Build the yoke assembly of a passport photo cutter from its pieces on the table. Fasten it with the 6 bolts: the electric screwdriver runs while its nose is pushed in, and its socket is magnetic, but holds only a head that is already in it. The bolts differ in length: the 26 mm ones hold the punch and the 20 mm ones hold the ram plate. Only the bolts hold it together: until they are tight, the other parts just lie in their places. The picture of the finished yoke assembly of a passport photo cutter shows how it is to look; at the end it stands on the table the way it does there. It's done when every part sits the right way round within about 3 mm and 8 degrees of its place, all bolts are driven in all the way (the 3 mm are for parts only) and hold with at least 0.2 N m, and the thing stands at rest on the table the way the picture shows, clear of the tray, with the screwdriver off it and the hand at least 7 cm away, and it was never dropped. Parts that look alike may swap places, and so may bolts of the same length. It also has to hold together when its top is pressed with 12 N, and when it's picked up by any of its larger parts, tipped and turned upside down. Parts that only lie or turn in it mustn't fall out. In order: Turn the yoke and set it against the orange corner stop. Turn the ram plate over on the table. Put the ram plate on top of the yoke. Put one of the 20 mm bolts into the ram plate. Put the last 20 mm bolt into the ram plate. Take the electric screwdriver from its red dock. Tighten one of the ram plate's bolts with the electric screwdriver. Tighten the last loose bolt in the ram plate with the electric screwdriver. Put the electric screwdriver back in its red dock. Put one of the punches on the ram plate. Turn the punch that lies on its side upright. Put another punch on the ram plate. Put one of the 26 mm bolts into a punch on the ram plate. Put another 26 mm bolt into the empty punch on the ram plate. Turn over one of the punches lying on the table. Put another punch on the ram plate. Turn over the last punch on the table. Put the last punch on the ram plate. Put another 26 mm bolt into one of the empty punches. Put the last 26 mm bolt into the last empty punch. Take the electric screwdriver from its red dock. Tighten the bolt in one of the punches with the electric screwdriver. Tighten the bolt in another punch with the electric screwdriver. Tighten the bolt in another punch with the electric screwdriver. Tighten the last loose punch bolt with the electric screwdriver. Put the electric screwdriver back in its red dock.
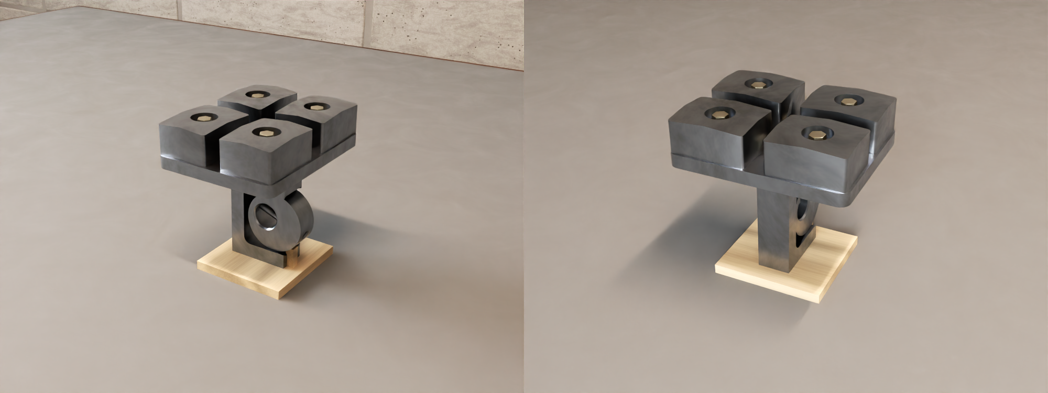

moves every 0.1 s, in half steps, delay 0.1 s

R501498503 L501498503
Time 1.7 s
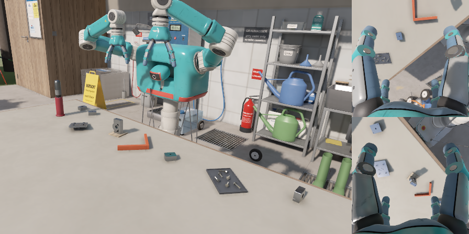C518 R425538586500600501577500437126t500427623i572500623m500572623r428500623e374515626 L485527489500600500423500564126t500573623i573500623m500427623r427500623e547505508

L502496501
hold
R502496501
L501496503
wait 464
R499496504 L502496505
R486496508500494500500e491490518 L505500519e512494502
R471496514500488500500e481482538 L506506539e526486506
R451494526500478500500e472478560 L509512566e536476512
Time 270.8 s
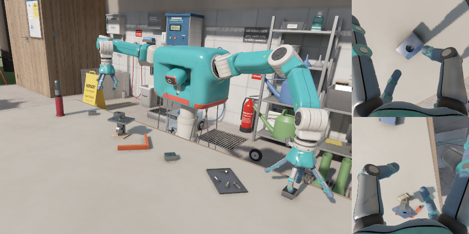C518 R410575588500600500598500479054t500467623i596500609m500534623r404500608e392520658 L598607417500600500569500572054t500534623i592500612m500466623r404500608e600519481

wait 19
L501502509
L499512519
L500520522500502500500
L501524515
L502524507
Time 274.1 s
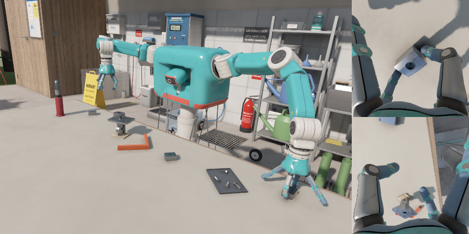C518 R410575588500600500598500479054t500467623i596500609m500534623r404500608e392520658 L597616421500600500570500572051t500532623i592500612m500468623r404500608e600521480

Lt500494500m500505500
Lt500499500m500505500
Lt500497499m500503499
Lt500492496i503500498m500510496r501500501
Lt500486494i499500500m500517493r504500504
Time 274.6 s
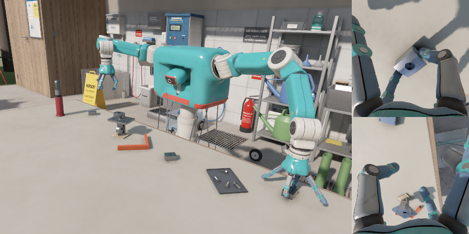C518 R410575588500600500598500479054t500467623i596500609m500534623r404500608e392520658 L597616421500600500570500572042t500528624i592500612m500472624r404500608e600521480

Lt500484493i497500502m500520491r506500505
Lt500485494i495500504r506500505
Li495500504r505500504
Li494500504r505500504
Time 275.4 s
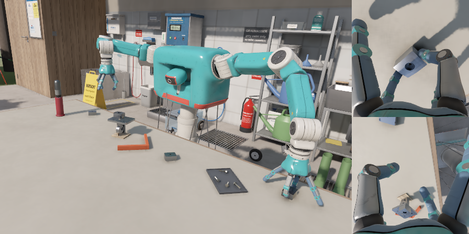C518 R410575588500600500598500479054t500467623i596500609m500534623r404500608e392520658 L598616421500600500570500572039t500526623i584500618m500473623r414500617e600521480

Li496500502
Lr501500501
Li498500501
Li498500501
Li498500501
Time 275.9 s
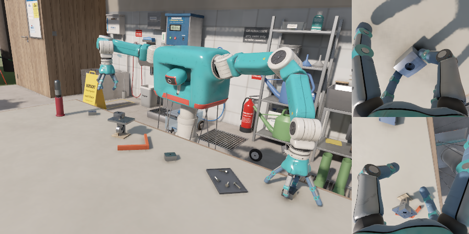C518 R410575588500600500598500479054t500467623i596500609m500534623r404500608e392520658 L597616421500600500570500572039t500526623i579500620m500473623r415500618e600521480

Lr499500499
Lr499500499
Li499500500
L501490503
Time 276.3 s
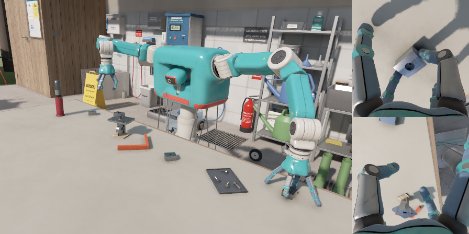C518 R410575588500600500598500479054t500467623i596500609m500534623r404500608e392520658 L597616421500600500570500572039t500526623i577500621m500473623r418500620e600521480

L499474502i498500500
L493460508500506500500
L469452525500526500500
L444456540500544500500
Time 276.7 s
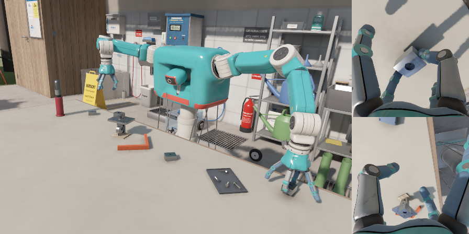C518 R410575587500600500598500479054t500467623i596500609m500534623r404500608e392520658 L596611422500600500573500569039t500526623i575500622m500473623r419500620e602518482

L423470550500558500500
L413482552500564500500
L413484554500566500500
L414482557500566500500
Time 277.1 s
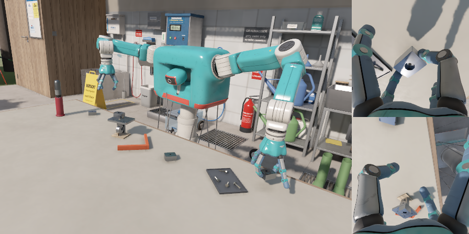C518 R410575587500600500598500479054t500467623i596500609m500534623r404500608e392520658 L579606432500600500595500531039t500526623i575500621m500473623r420500620e607514487

L416480557500566500500
L416482557499564502500
L415482559502564501500
L416482562502566501500
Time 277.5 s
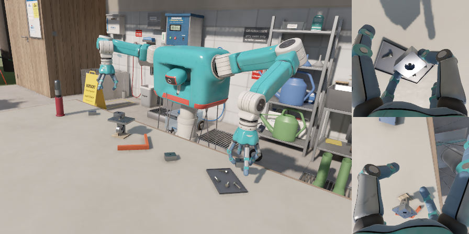C518 R410575587500600500598500479054t500467623i596500609m500534623r404500608e392520658 L560603445500600500598500483039t500526623i575500621m500473623r420500620e607512487

L416482557500566500500
L415484553500564500500e459494478
L413484552502564501500
L411480553501566503500
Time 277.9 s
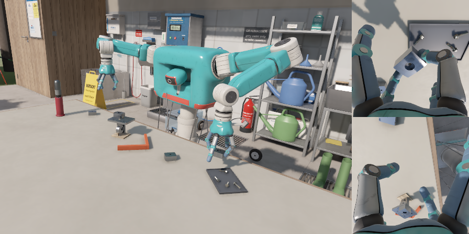C518 R410576588500600500598500479054t500467623i596500609m500534623r404500608e392520658 L541600456500600500578500438039t500526623i575500621m500473623r420500620e601512483

L414480555500566500500
L416482556500566500500
L416482557499566502500e427490478
L416482557499564502500
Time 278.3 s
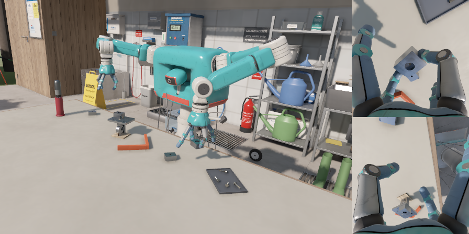C518 R410575588500600500598500479054t500467623i596500609m500534623r404500608e392520658 L522597468500600500539500408039t500526623i575500621m500473623r420500620e588511477

L414482557500564500500m500520492
L413484559500564500500
L414484557500566500500
L416484557500566500500e408496499
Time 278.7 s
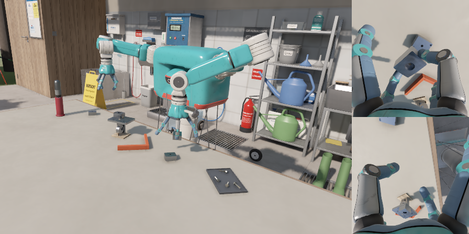C518 R410576587500600500598500479054t500467623i596500609m500534623r404500608e392520658 L503595480500600500491500400039t500526623i575500621m500473623r419500620e570510473

L415482559500564500500
L413482559499564502500
L414482555501566503500
L417484554500566500500
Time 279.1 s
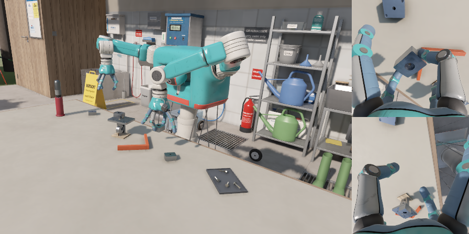C518 R410576588500600500598500479054t500467623i596500609m500534623r404500608e392520658 L484592492500600499445499417039t500526623i575500621m500473623r419500620e550509474

L416484556500566500500e410502527
L416482557500566500500
L414480557499566502500
R502496501 L412480556499564502500
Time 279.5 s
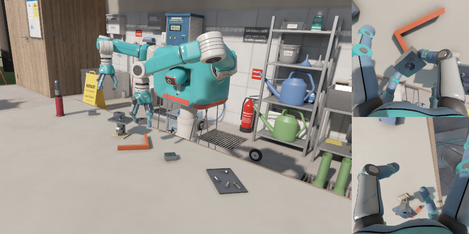C518 R410576588500600500598500479054t500467623i596500609m500534623r404500608e392520658 L465590504500600500411500454039t500525623i575500621m500473623r419500620e531511479

L412482556499564502500
L414484557500566500500
L416484556500566500500
L420486553499564502500t500486495
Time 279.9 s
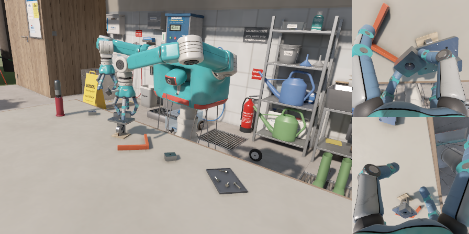C518 R410575587500600500598500479054t500467623i596500609m500534623r404500608e392520658 L446587516500600500400500501039t500525623i575500621m500473623r419500620e513514489

L426490548499556502500
L442498540499546502500
L470516523499526502500
L493530508
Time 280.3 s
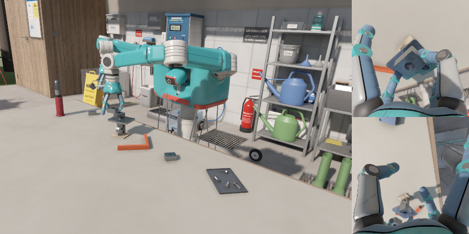C518 R410575588500600500598500479054t500467623i596500609m500534623r404500608e392520658 L431586525499600500407500538039t500525623i575500621m500473623r419500620e500519501

L502530501
L502522501
L502510501500500500500
hold
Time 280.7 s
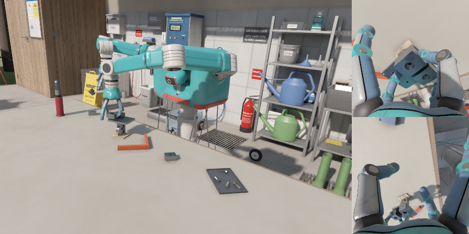C518 R410575587500600500598500479054t500467623i596500609m500534623r404500608e392520658 L431593525499600500408499539039t500525623i575500621m500473623r419500620e498523502

hold
hold
hold
hold
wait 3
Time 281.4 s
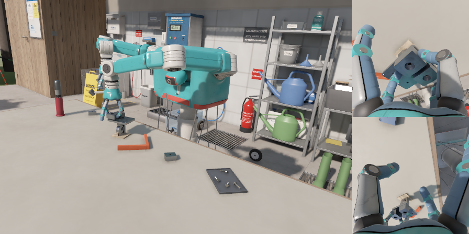C518 R410575587500600500598500479054t500467623i596500609m500534623r404500608e392520658 L431593525499600500408500539039t500525623i575500621m500473623r419500620e498523502

hold
hold
Lt500486494
hold
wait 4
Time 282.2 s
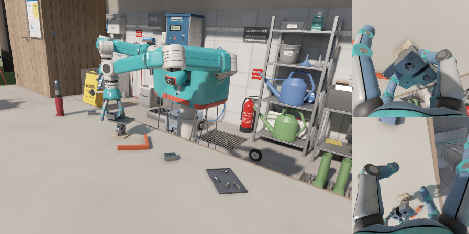C518 R410575587500600500598500479054t500467623i596500609m500534623r404500608e392520658 L431593525499600500408500539039t500525623i575500621m500473623r419500620e498523502

hold
hold
hold
hold
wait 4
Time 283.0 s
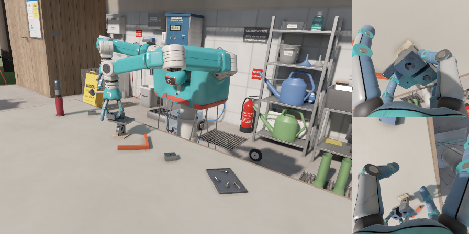C518 R410575587500600500598500479054t500467623i596500609m500534623r404500608e392520658 L431593525499600500408500539039t500525623i575500621m500473623r419500620e498523502

L503498503
L504500506
L506502507497500501500
L507500505
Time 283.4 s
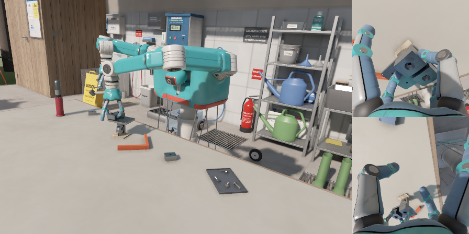C518 R410575587500600500598500479054t500467623i596500609m500534623r404500608e392520658 L432594526499600499408500539039t500525623i575500621m500473623r419500620e498524502

L506498502
L502498501
L501500503
hold
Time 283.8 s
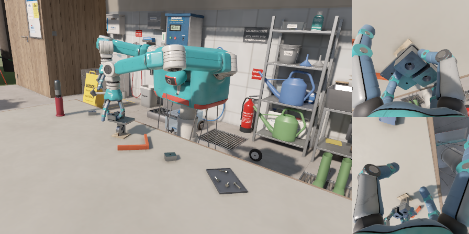C518 R410575587500600500598500479054t500467623i596500609m500534623r404500608e392520658 L432594526499600499408500539039t500525623i575500621m500473623r419500620e499523502

L502498501
L502500501
hold
L502502501
hold
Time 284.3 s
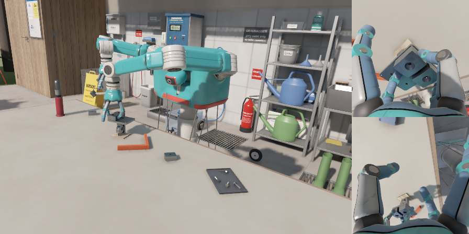C518 R410575587500600500598500479054t500467623i596500609m500534623r404500608e392520658 L432595526499600499408500539039t500525623i575500621m500473623r418500620e499524502

hold
hold
hold
hold
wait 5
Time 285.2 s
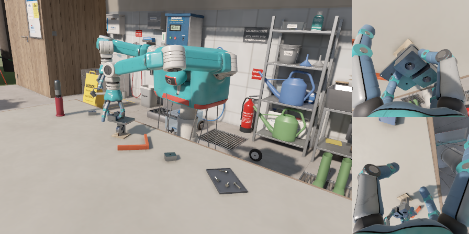C518 R410576587500600500598500479054t500467623i596500609m500534623r404500608e392520658 L432595526499600498408500539039t500526623i575500621m500473622r418500619e498524502

hold
hold
Lm500519493
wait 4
Lt500486494m500518493r497500498
L502502501t500493498m500509498r499500499
Lt500501500m500500501r501500500
Lt500502500m500498500r501500500
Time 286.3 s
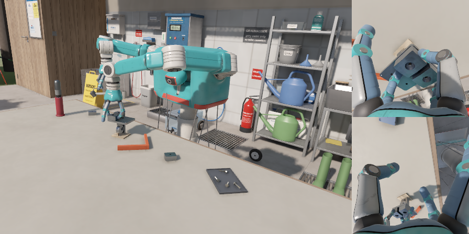C518 R410576588500600500598500479054t500467623i596500609m500534623r404500608e392520658 L432595526499600498408500539040t500526624i575500621m500473622r418500620e498524502

Lt500502499m500497500r498500499
Lt500503499m500496500
Lt500506500i507500497m500493501r491500495
Lt500505500i513500493m500492501r489500492
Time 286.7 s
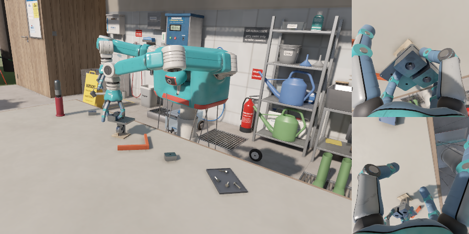C518 R410576587500600500598500479054t500467623i596500609m500534623r404500608e392520658 L432595526499600498408500539045t500530623i575500621m500472622r419500620e498524502

Li516500491m500491502r492500494
L502502501i513500492m500491502r489500492
Li510500493m500492502
L499488502m500497501
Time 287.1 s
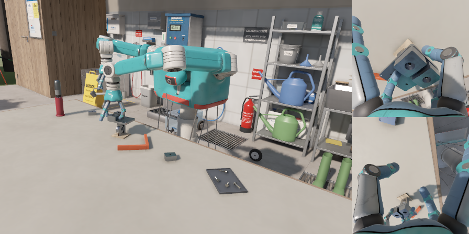C518 R410576587500600500598500479054t500467623i596500609m500534623r404500608e392520658 L432596526499600499408500539057t500534623i592500612m500464623r412500615e498524502

L499464502i503500497m500503500r494500495
L499450502m500505500r497500497
L502452501r497500497
L502466501
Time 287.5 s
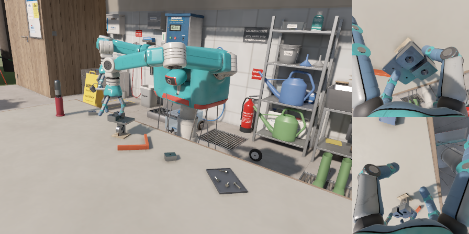C518 R410575587500600500598500479054t500467623i596500609m500534623r404500608e392520658 L432589526499600499408499539056t500534623i594500611m500465624r406500610e499521502

L502482501i502500498
Li502500498
Li502500498
Li502500498
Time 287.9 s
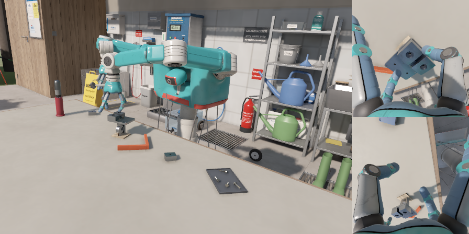C518 R410575587500600500598500479054t500467623i596500609m500534623r404500608e392520658 L432586526499600499408500539055t500534623i591500613m500466624r404500609e499519502

Li502500498
Li502500498
hold
hold
Li504500497
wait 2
Li503500497
Li503500497
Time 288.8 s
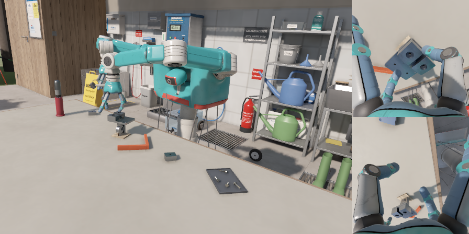C518 R410575587500600500598500479054t500467623i596500609m500534623r404500608e392520658 L432586526499600499408500539055t500534623i593500612m500466624r404500609e499519502

Li503500497
Li502500498
hold
hold
Li502500498
Li502500498
Li502500498
hold
hold
Li504500497
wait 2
Li503500497
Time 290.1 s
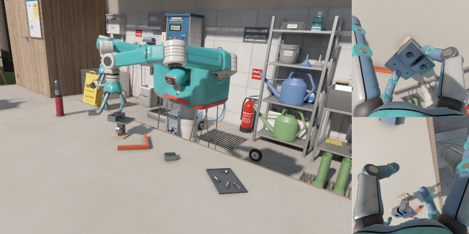C518 R410575587500600500598500479054t500467623i596500609m500534623r404500608e392520658 L432586526499600499408500539055t500534623i592500613m500466624r404500609e499519502

Li503500497
Li503500497
Li502500498
hold
hold
Li502500498
Li504500496
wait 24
Li503500497
Lt500504502i501500499m500496501r502500502
Lt500515504i495500504m500485503r509500507
Lt500527503i487500508m500471502r517500512
